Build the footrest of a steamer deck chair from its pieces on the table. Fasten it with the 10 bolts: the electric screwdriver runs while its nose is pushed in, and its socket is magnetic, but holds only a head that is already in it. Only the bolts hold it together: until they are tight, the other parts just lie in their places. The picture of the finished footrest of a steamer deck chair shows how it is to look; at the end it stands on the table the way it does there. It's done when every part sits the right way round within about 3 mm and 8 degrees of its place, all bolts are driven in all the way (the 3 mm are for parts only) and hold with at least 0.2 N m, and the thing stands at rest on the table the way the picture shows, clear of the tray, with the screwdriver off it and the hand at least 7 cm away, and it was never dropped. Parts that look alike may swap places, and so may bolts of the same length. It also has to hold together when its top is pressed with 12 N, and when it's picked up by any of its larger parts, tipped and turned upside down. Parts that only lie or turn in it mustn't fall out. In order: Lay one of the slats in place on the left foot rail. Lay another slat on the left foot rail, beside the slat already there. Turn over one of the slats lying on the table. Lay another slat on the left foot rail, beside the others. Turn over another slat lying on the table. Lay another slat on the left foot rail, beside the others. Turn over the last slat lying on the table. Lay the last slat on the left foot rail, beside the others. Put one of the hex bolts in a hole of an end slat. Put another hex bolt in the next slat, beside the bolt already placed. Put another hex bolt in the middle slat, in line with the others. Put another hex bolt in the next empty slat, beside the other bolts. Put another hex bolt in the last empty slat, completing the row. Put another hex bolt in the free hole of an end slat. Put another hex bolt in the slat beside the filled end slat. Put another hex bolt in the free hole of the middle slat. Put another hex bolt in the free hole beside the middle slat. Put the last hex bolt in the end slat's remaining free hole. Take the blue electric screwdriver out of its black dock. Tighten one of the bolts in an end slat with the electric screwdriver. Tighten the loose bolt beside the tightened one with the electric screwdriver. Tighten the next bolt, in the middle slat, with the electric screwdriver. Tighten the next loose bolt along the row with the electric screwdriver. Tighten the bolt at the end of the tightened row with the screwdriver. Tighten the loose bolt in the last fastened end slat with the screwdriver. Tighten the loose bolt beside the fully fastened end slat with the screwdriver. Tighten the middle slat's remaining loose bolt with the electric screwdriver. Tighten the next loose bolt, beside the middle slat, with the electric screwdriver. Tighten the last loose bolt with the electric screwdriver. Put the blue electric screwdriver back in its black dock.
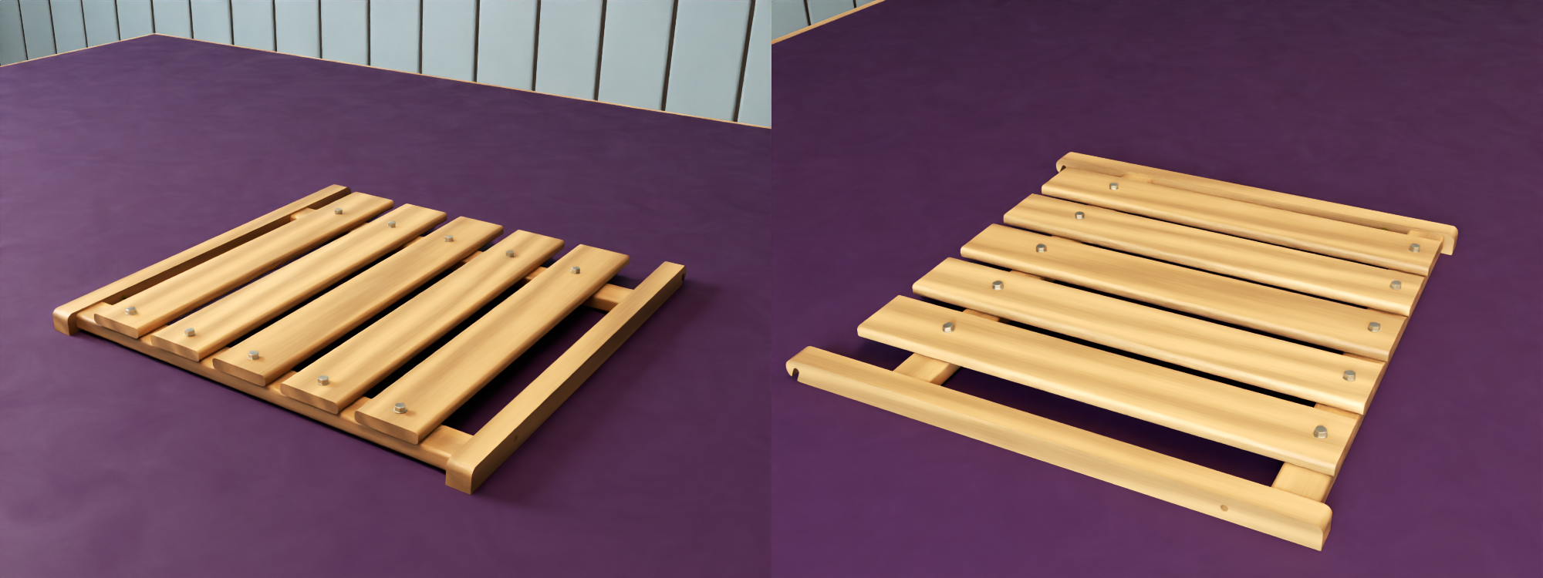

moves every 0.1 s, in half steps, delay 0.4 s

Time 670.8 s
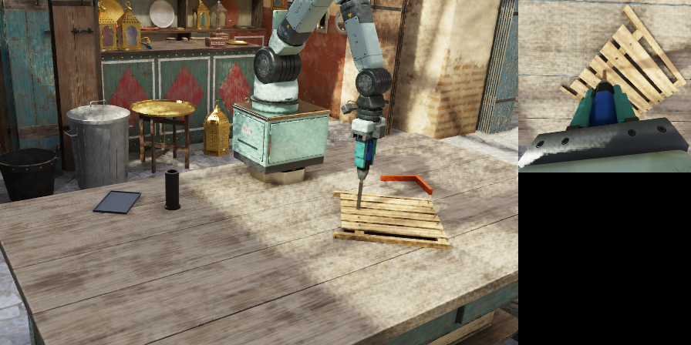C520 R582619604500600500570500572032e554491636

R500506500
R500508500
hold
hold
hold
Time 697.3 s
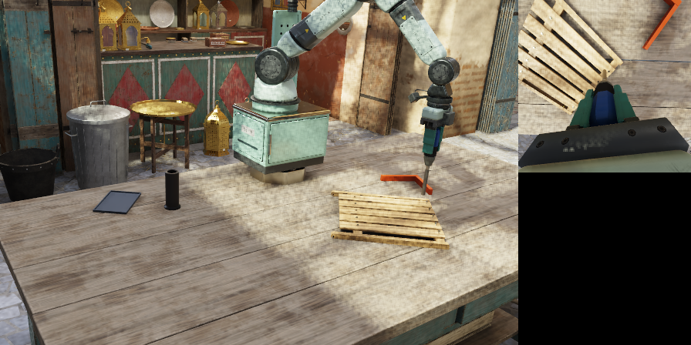C520 R635613622500600500570500572032e582501654

hold
hold
hold
hold
hold
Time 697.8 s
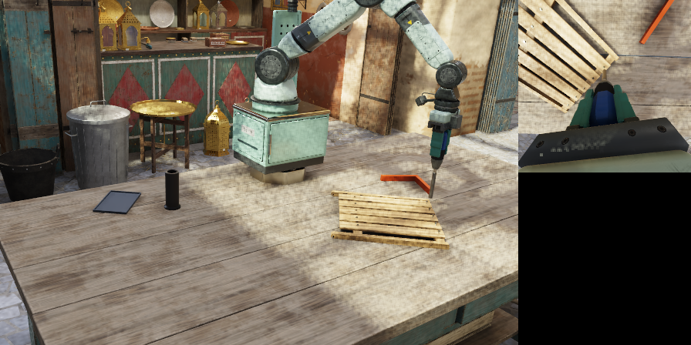C520 R639615621500600500570500572032e585504653

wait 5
R495506505
R488516511
R488518511
R495514505
R500510500
R498512500
R500508502
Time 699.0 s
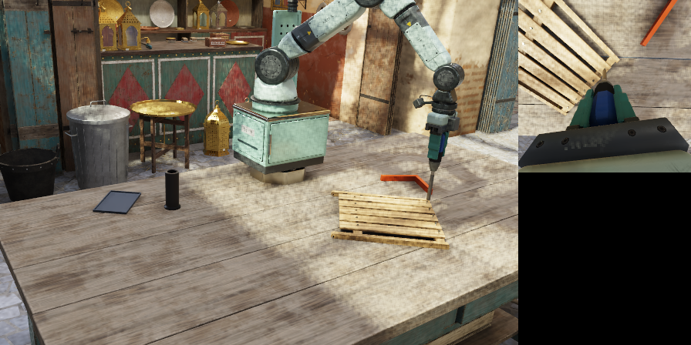C520 R637617622500600500570500572032e585504653

hold
R500508502
hold
R500508500
hold
